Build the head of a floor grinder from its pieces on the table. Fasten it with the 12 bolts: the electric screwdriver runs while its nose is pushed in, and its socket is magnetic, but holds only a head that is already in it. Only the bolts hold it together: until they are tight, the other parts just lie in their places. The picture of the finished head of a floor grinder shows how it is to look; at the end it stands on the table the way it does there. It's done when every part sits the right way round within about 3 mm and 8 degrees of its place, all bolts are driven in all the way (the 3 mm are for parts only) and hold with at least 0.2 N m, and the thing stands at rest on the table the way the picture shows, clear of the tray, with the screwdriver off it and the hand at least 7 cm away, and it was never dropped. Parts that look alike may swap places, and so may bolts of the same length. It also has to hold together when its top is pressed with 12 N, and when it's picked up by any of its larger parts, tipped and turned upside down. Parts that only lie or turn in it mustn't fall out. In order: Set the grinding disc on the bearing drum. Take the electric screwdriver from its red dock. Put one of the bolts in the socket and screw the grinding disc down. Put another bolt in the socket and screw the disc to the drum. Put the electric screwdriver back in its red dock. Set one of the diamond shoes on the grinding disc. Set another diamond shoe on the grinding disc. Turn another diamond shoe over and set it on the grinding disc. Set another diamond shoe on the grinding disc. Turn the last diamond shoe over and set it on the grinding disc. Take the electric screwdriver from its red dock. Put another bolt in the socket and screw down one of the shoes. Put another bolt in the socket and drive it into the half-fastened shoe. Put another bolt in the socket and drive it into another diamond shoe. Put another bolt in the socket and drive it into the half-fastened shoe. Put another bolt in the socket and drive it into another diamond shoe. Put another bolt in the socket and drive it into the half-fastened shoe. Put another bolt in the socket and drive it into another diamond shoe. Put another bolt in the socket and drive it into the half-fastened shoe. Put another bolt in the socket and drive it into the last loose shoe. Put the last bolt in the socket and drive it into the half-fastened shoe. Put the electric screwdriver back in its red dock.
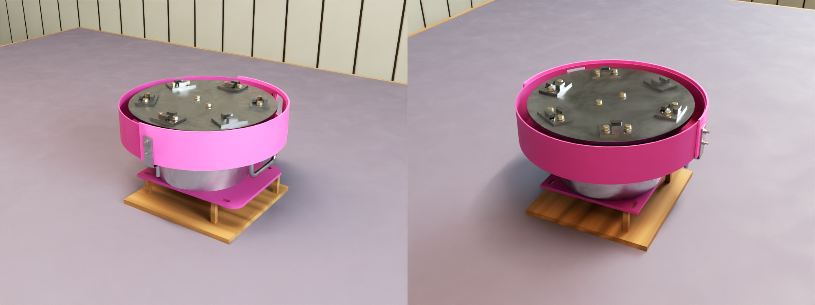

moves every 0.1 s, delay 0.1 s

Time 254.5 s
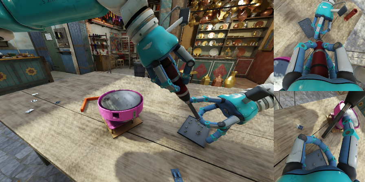C525 R549550302416554501512517598000t500495611i575500622m500505610r425500622e628519238 L526519303562579499568446450023t500518623i518500622m500482622r482500622e421483305 E507525

Li467495476m497535474r535495473
Li467495476m497535474r535495473
Lt499478487i467495476m497535475r535495474
Lt499478487i467495476m497535475r535495474
Lt499478487i467495476m497535475r535495474
Lt499478487i467495476m497535474r535495474
Lt499478487i467495476m497535474r535495474
Lt499478487i467495476m497535475r535495474
Lt499478487i467495476m497535475r535495474
Lt499478487i467495476m497535475r535495474
Lt499478487i467495476m497535474r535495474
Lt499478487i467495476m497535474r535495474
L500498499t499478487i467495476m497535475r535495474
L501500498t499478487i467495476m497535475r535495474
L501502497t499478487i467495476m497535475r535495474
Rm500490492 L501501497t499478487i467495476m497535474r535495474
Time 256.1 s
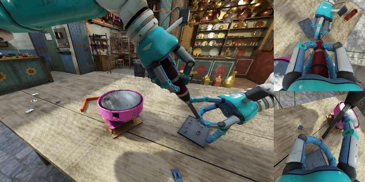C525 R549550302416554501512517598000t500495611i575500622m500505610r425500622e628519238 L526519303562579500568446450023t500518623i518500622m500482622r482500622e421483305 E507525

L501500498t499478487i467495476m497535474r535495474
L501500498t499478487i467495476m497535474r535495474
Lt499478487i467495476m497535475r535495474
L500499500t499478487i467495476m497535475r535495474
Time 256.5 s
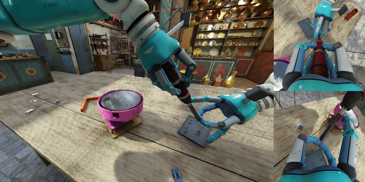C525 R549550302416554501512517598000t500495611i575500622m500505610r425500622e628519238 L527520302562579500568446450023t500518623i518500622m500482622r482500622e422484305 E507525

Lt499478487i467495476m497535475r535495474
L501498500i467495476m497535474r535495474
Rt500507494 L501498500i467495476m497535474r535495474
Lt499478487i467495476m497535475r535495474
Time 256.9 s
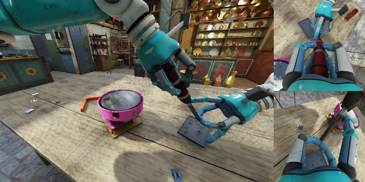C525 R549550302416554501512517598000t500495611i575500622m500505610r425500622e628519238 L527521302562578500568446450023t500518623i518500622m500482622r482500622e422484305 E507525

Li467495476m497535474r535495474
Li467495476m497535474r535495474
Li467495476m497535474r535495474
Li467495476m497535475r535495474
Li467495476m497535475r535495474
Li467495476m497535474r535495474
Li467495476m497535474r535495474
Li467495476m497535474r535495474
Li467495476m497535474r535495474
Li467495476m497535474r535495474
L500498499i467495476m497535474r535495474
Li467495476m497535474r535495474
L500498499499499500500i467495476m497535474r535495474
L500497500495495500500i467495476m497535474r535495474
L500497500491489501500i467495476m497535475r535495474
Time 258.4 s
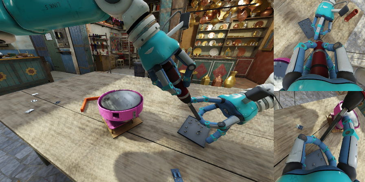C525 R549550302416554501512517598000t500495611i575500622m500505610r425500622e628519238 L527521303562578500569445452023t500518623i518500622m500482622r482500622e422484305 E507525

L500497499485481501500i467495476m497535474r535495474
L500498499481475500500i467495476m498535474r535495474
R500498499 L500498499479473500500i467495476m497535474r535495474
L500497499478472500500i467495476m497535474r535495474
